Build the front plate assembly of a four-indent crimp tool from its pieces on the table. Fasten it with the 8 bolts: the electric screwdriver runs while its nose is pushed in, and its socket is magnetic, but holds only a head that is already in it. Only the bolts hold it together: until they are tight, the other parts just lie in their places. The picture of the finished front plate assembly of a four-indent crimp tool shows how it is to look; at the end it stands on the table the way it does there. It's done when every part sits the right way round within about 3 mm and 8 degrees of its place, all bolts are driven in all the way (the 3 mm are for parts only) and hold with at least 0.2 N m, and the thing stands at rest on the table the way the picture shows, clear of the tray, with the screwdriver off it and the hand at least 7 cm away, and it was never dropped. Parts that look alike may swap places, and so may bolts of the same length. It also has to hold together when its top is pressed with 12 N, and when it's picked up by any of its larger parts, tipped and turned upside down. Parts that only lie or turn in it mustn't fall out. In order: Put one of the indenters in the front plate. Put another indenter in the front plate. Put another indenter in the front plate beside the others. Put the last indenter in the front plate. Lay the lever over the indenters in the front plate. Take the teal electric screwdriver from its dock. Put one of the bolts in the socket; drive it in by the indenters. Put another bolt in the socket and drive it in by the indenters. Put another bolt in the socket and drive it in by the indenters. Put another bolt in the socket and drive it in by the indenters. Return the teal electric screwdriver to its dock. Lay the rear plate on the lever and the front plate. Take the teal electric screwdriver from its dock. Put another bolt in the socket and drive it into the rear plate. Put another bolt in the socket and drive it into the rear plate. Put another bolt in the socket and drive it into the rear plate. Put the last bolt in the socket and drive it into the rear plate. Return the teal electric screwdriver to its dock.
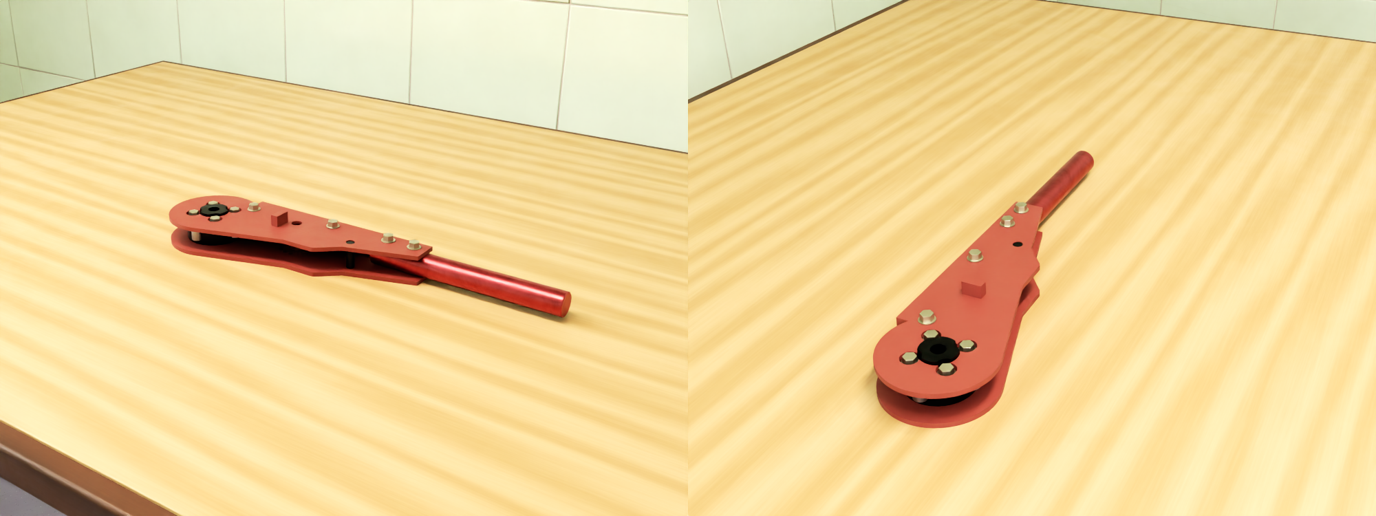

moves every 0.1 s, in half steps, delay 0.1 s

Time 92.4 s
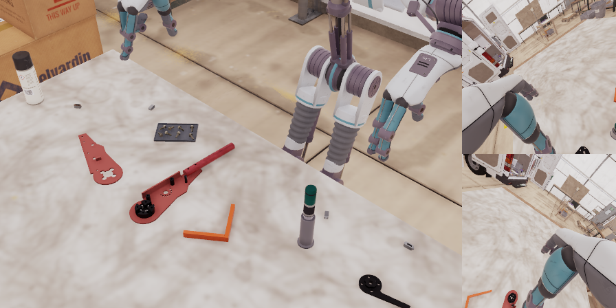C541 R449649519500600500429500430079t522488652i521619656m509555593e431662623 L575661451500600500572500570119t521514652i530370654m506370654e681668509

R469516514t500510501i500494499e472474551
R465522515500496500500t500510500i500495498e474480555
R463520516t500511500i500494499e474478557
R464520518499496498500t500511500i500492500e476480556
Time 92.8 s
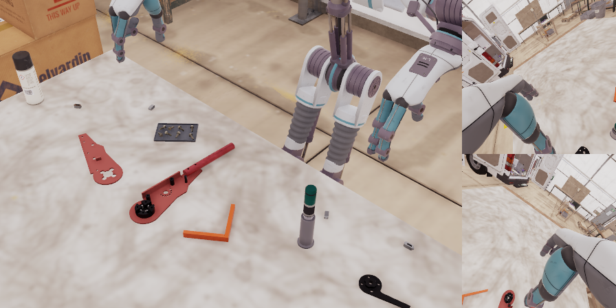C541 R443652522499600500430500428064t522499653i521612655m509555593e427658630 L575661451500600500572500570119t521513652i530370654m506370654e681668509

R464520518t500511500i500490496
R463518516497496499500t500510497i501490491
R465520515t501510490i502490486
R465520515500498500500t502511483i503491485
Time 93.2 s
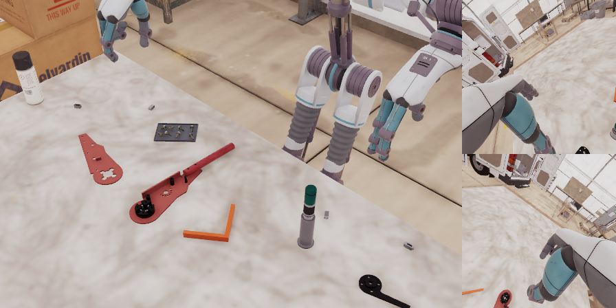C541 R435657526500600499432500427040t522515650i523597646m509555593e422658641 L575661451500600500572500570119t521513652i530370654m506370654e681668509

R465518515500496500500t502508483i501497492
R463520516t501504490i501497495e491508533
R463522516500496500500t500501498i500501500
R463520514t500505500i501496499m500500498
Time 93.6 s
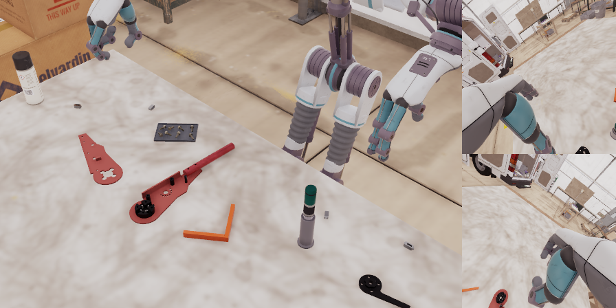C541 R428660529500600499434500425030t524523634i524592636m509555593e421660648 L575661451500600500572500570119t521513652i530370654m506370654e681668509

R461522517500496500500t500512498i501490497m500499496
R458526520t501519495i502482494
R453532529500496500500t500498499i499502500m500500502
R449540534500494500500i499509502
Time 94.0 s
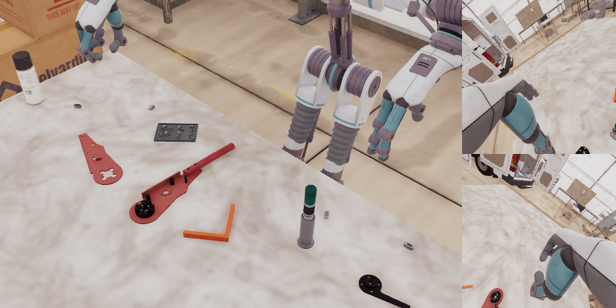C541 R419666533500600500436500423010t524537632i526580633m509554590e419664654 L575661451500600500572500570119t521514652i530370654m506370654e681668509

R440546544500494500500
R434554553498492501500
R432560558498492501500e499542575
R434564562500492500500
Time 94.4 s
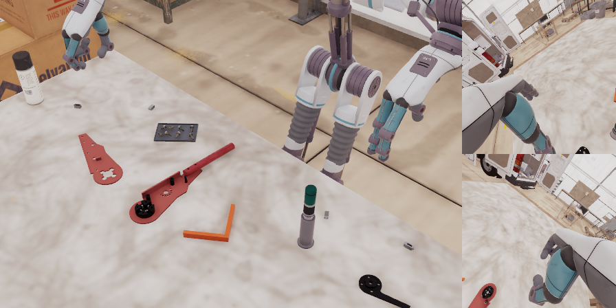C541 R406676543500600499440499420026t524526633i525591635m509554593e418671668 L575661451500600500572500570119t521513652i530370654m506370654e681668509

R436562563500492500500
R437560565500492500500
R439560566500492500500
R442560567500492500500
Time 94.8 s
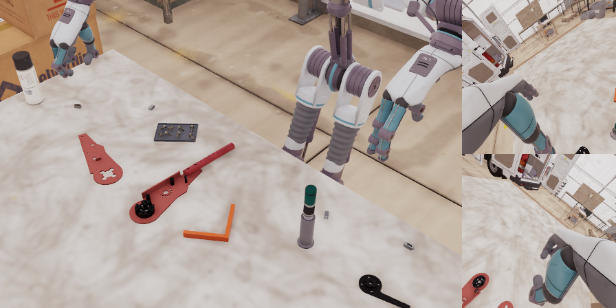C541 R393689556500600499445499417026t524526633i525591635m509554593e419677684 L575661451500600500572500570119t521513652i530370654m506370654e681668509

R445564568500492500500
R447566569500492500500
R447568569498492501500e513510574
R447568569498492501500
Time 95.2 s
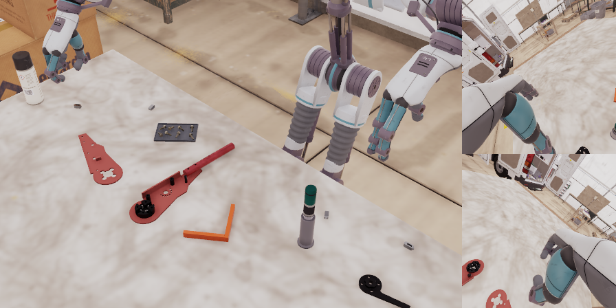C541 R382702570500600499450499414026t524526633i525591635m509554593e421680699 L575661451500600500572500570119t521514652i530370654m506370654e681668509

R448566571500492500500
R450564572499492498500
R450564572499492498500
R449568575500492500500
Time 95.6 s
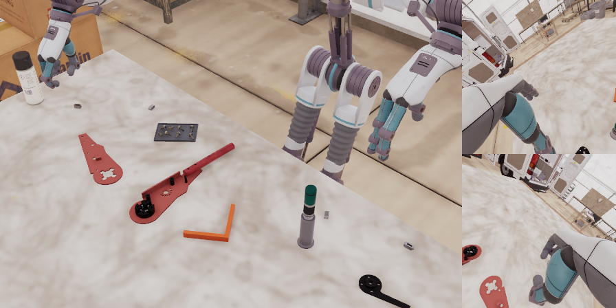C541 R371716584500600499455499411026t524526633i525591635m509554593e425682711 L575661451500600500572500570119t521513652i530370654m506370654e681668509

R449570575500490500500
R451570574500492500500
R454568575500492500500e514498544
R457566578500492500500
